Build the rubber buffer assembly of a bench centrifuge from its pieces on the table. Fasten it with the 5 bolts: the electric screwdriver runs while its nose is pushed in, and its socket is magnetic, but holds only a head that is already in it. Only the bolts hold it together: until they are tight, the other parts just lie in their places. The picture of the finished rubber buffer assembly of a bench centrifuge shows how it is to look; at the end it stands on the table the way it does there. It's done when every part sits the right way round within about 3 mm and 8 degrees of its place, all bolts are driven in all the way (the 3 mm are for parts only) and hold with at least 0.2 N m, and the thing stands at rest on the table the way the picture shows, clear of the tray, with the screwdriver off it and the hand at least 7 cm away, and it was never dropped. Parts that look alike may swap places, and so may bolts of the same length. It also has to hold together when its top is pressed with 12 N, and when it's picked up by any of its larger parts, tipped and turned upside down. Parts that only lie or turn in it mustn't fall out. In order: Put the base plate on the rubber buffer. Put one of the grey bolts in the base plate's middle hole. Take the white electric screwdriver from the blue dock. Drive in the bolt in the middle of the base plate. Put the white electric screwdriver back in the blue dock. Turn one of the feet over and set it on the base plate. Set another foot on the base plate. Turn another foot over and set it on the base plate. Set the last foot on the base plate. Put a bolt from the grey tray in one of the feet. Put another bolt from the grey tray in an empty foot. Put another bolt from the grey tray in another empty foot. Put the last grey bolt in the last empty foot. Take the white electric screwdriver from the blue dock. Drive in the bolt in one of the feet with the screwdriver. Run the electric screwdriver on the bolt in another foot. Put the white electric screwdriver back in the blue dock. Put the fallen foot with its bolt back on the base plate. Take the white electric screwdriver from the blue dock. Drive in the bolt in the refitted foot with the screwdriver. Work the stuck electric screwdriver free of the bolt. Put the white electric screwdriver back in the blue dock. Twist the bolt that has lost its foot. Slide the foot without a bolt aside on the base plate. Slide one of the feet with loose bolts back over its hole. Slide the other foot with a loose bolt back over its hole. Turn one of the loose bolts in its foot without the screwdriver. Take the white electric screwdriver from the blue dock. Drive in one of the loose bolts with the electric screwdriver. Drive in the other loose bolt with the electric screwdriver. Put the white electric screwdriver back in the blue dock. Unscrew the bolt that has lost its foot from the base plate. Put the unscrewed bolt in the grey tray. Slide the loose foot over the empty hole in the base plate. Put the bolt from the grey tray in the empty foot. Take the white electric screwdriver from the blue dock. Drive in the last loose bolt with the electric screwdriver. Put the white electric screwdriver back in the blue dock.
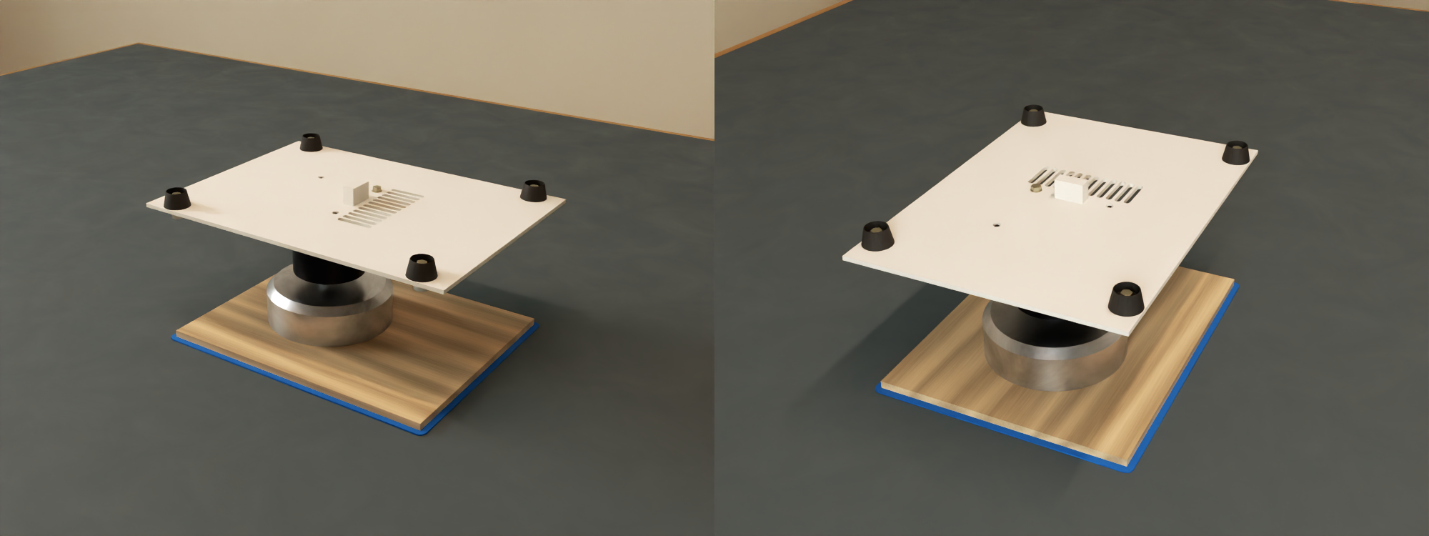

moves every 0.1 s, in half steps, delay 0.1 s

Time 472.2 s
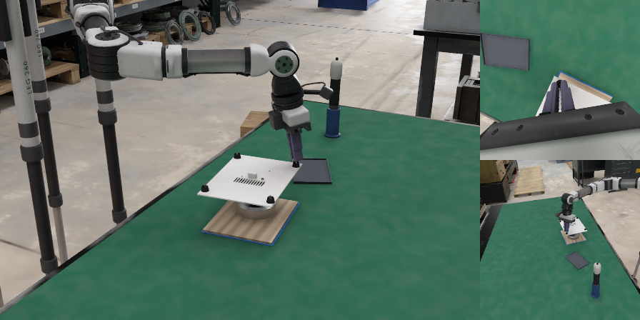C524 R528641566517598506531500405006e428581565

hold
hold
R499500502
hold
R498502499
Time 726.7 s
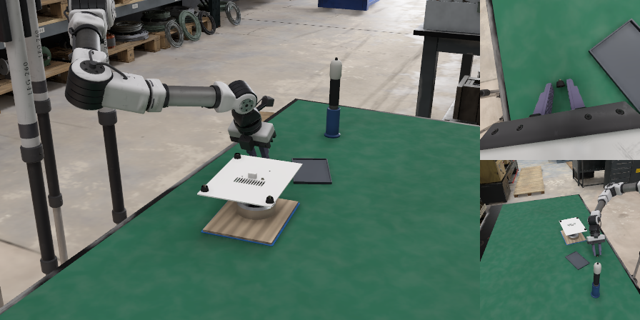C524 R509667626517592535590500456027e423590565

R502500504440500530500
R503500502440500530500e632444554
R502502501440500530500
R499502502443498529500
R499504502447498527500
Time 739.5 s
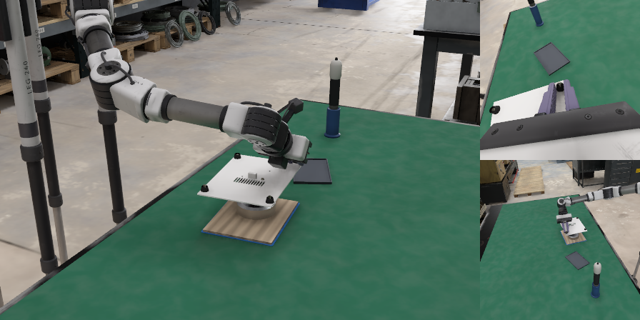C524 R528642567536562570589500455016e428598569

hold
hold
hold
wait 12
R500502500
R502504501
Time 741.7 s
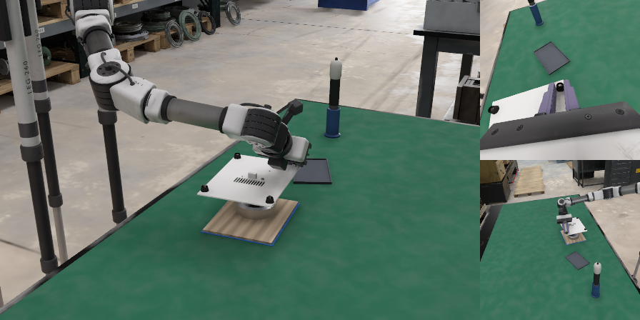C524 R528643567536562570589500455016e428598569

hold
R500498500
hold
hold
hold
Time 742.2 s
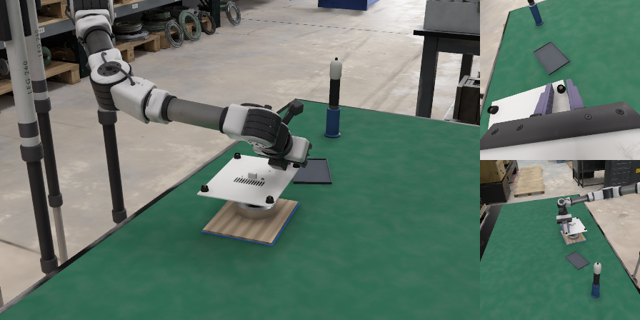C524 R528643567536562570589500455026e428598569

hold
hold
hold
hold
hold
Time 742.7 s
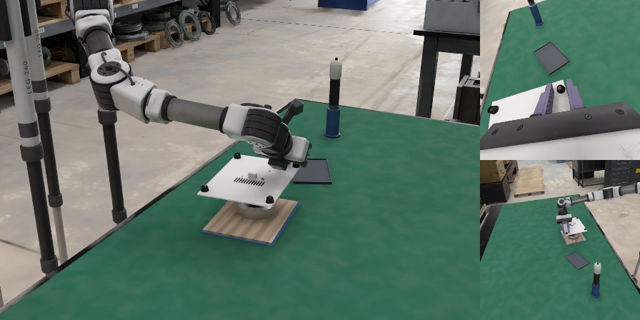C524 R528643567536562570589500455026e428598569

hold
hold
hold
hold
hold
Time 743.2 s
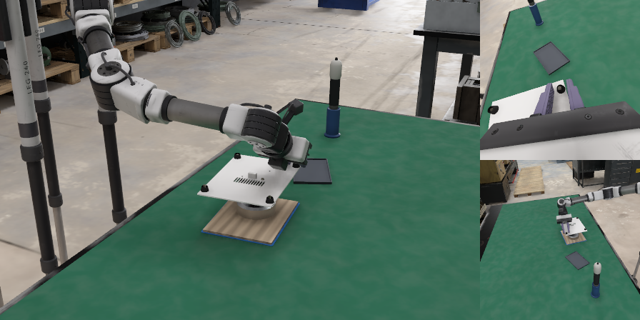C524 R528643567536562570589500455026e428598569

hold
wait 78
R500498500
R500494500
R499490502
R499482504
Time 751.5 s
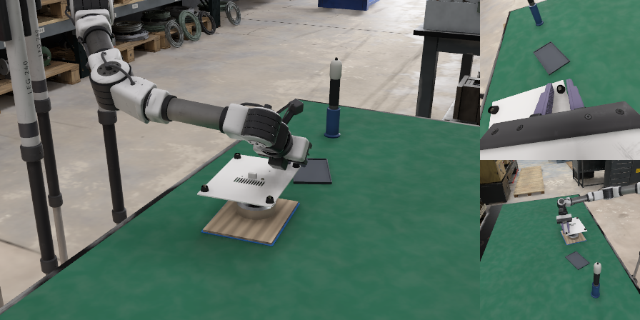C524 R528642567536562570589500455026e428598569

R501468508
R505450516496502502500
R509436527492506504500
R514428541488508506506
R518424559486510509500
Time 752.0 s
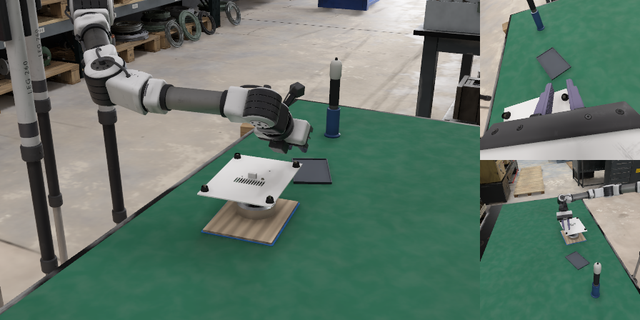C524 R530631571536565567588500452026e424592566

R523422572482512511500
R527424580480514513500
R529430585479514514512
R530440593479514514500
R531448599479514514500
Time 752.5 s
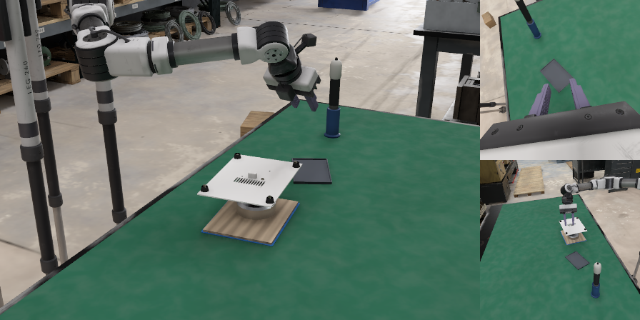C524 R536613590535579551582500443038e426575564

R534458604481516516500
R536464608481516516507
R540472613482514517500
R540476613482514517500
R542478610482514517500
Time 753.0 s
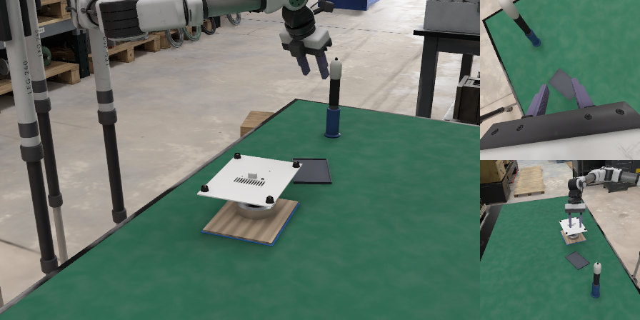C524 R544604617528590532574501433045e444556573

R541478609482516517507
R540482610483516520500
R537490613483514520500
R537496613483514520500
R538500612484514518508
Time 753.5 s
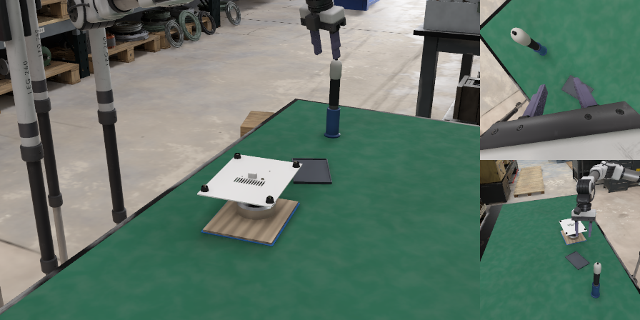C524 R554600644516598515565501424052e467545596

R536504612484514518500
R531508609487512518500
R525512596489510514500
R521514576493508510500
R514514551495506506500
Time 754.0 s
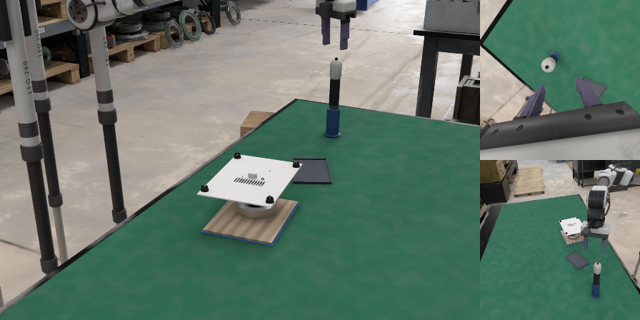C524 R562601670502600502556501417060e484547625

R509512532
hold
hold
R500500500500500500500
hold
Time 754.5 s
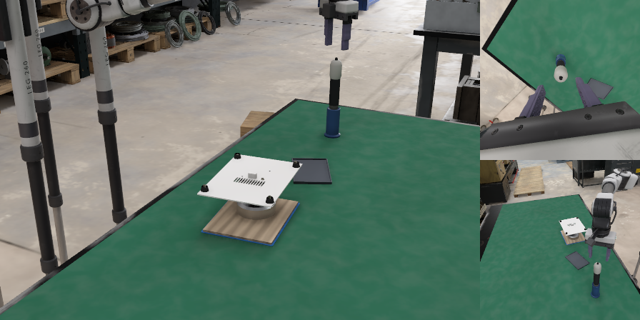C524 R563603676500600501555501416060e485548630

hold
hold
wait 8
R500504500
R500516497
R500536497500500500492
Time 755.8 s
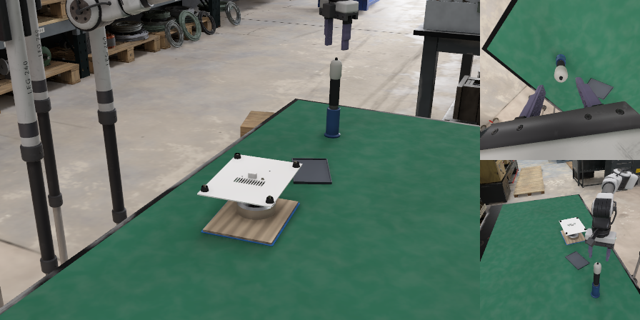C524 R563604676500600501555501416060e485549630

R502560497
R503576500
R501580498
R498572499
R498552499
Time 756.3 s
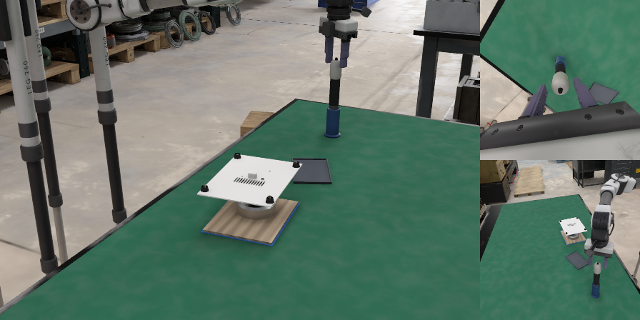C524 R564620676500600501555501416052e487557628

R498532499
R498514499
R500506500
hold
R499500502500500500460
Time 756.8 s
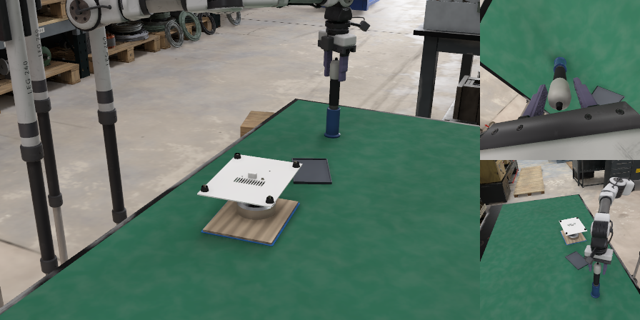C524 R563626676500600501555501416052e487559628

R500500500500500500460
R500498500500500500460
R500500500500500500460
R500500500500500500490
R500500500500500500490
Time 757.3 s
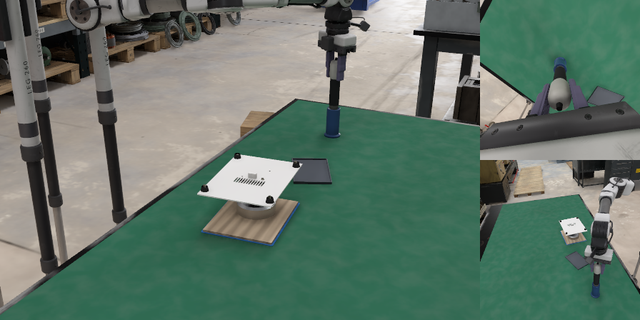C524 R563626676500600501555501416034e487559628

R499500502500500500490
hold
hold
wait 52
R500492500
R500482500
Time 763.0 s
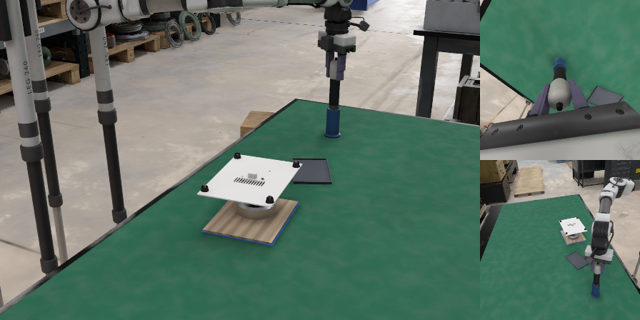C524 R563626676500600500555500416034e487559628

R500460500
R500436500
R502412501
R504396501
R502394494
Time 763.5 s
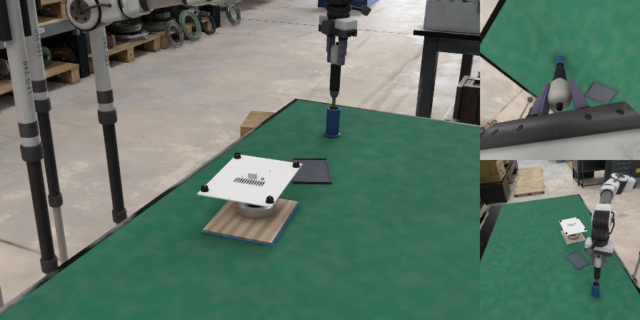C524 R564610676500600501555501416034e486551629

R498400483
R489416464
R479434442
R470456417
R464476398
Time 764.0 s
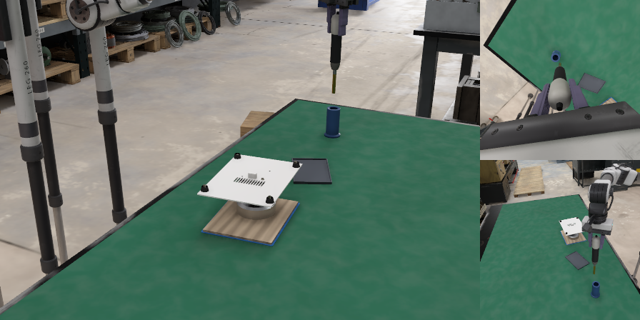C524 R560591665500600501555500416034e481542622

R462486388
R460494387499500502500
R462494388
R464494388
R464492385
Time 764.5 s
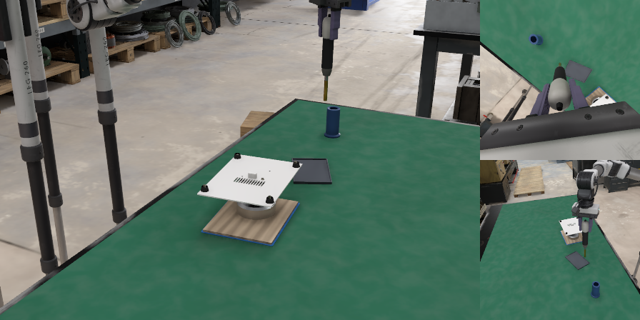C524 R551589637500600500555500416034e469539601

R461494385
R461496385
R461500385
R462502384
R461500385
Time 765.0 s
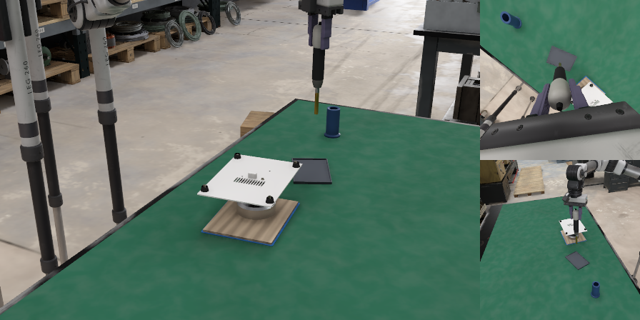C524 R542589608500600500555500416034e454539585

R460498387
R460498387
R460500387
R460502390
R462504401
